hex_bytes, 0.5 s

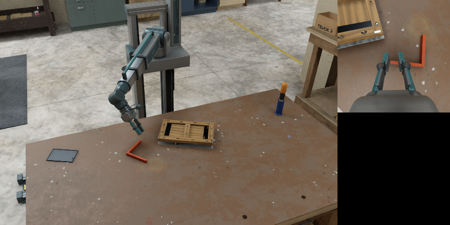R -180 1119 1459, 54 77 -34, -39 -13 -91, 21. Base. Camera 1209, -1 56 83, 100 2 0

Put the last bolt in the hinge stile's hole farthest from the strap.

3D9BB86378D9592739C6E800800800
